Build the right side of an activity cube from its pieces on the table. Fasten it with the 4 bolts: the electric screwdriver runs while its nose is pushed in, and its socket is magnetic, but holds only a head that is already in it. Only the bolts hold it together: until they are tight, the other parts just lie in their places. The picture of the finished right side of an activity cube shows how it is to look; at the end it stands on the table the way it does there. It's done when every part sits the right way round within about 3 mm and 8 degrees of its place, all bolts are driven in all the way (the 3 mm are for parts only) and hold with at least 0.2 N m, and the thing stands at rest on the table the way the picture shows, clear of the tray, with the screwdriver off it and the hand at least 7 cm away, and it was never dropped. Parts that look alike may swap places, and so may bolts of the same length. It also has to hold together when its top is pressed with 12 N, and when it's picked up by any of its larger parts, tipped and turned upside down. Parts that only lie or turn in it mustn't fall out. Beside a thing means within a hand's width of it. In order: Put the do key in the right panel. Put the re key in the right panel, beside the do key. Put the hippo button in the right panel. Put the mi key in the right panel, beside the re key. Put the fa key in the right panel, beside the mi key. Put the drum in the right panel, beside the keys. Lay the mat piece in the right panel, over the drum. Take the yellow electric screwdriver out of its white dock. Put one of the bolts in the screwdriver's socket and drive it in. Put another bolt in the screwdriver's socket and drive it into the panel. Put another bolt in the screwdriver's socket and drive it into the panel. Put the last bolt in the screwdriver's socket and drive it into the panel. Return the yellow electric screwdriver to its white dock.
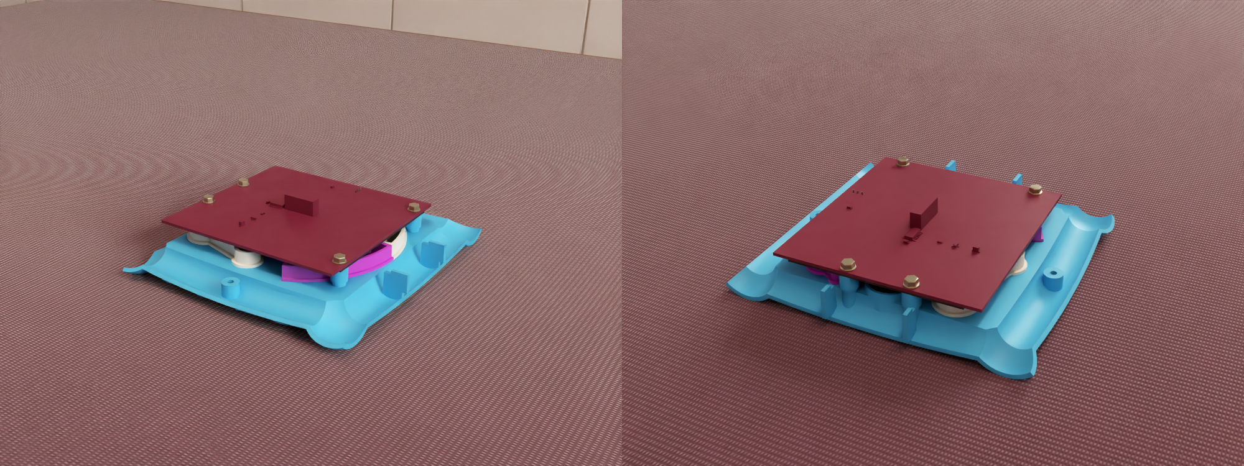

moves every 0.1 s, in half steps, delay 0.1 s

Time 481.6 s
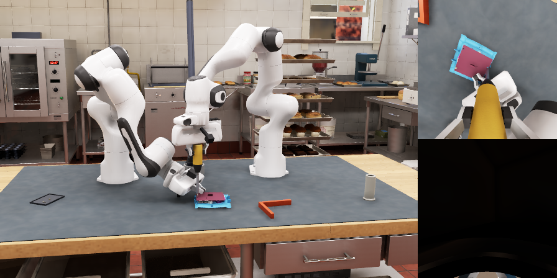C512 R491651684584543468536500593000e394529686 L485610672500600499413500451037e550502754

hold
hold
hold
hold
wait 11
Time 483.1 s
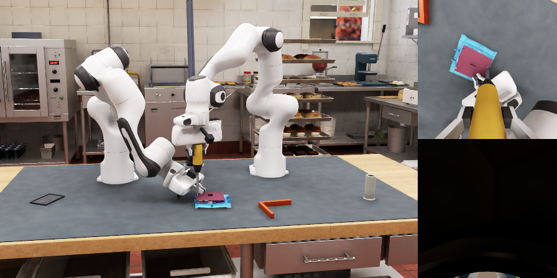C512 R491651684584543468536500593000e394529686 L485610672500600499413500451037e550502754

hold
hold
hold
hold
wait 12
